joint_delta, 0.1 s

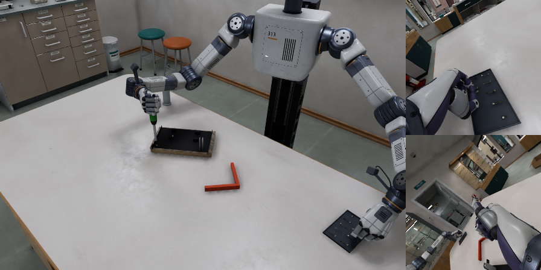R joints 28 32 5 71 116 -81 13, 582 -283 259, -23 97 1, 97 23 4, 0, tips 54 100 78, 23 34 62, 5 31 67, -11 34 72, -28 43 76. L joints 41 50 -34 49 91 -57 -36, 621 477 19, -6 -23 -97, -96 27 0, 0, tips 18 -41 106, 19 -53 108, 6 -45 63, -10 -43 56, -22 -42 51. Torso joints 681. Base. Camera 1403 373 856, -69 -41 -59, -51 86 0

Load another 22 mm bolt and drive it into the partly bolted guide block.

R499550431504572547477500t500500500i500501499m500502496r500501497l500500499 L500501501501502497501500t500496498i500504498m500501501r500500500l501501501 B500500500
